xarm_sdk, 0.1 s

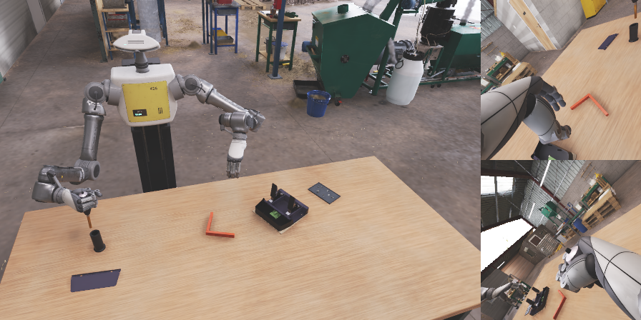R 659 -222 1045, -15 99 -5, 99 15 0, 0, tips 22 61 116, 21 38 77, 6 37 76, -10 33 70. L 616 320 1018, 0 0 -100, -90 44 0, 40, tips 14 -22 134, 25 -78 135, 7 -78 135, -12 -80 131. Base. Camera 1690 -12 1892, -77 26 -58, 30 95 4
right.set_servo_cartesian([659.3, -221.6, 1045.1, -178.0, -87.0, 96.4])
right.set_gripper_position(0)
right.move_thumb(21.9, 61.2, 116.3)
right.move_index(21.1, 37.7, 76.6)
right.move_middle(5.8, 36.7, 76.2)
right.move_ring(-9.6, 33.1, 70.3)
left.set_servo_cartesian([616.3, 320.2, 1018.4, -179.8, 0.0, -116.3])
left.set_gripper_position(327)
left.move_thumb(13.9, -22.1, 133.6)
left.move_index(25.4, -78.3, 135.2)
left.move_middle(6.7, -78.2, 135.0)
left.move_ring(-11.7, -79.6, 131.5)
base.move(0.0, 0.0, 0.0)

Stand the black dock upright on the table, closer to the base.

right.set_servo_cartesian([658.5, -221.2, 1056.2, -178.7, -86.6, 97.1])
right.move_thumb(23.2, 68.7, 111.9)
right.move_index(21.1, 46.8, 59.7)
right.move_middle(6.0, 46.1, 63.3)
right.move_ring(-9.6, 43.1, 55.3)
left.set_servo_cartesian([616.0, 320.3, 1018.6, -179.8, 0.0, -116.3])
left.set_gripper_position(331)
left.move_thumb(13.8, -22.2, 133.6)
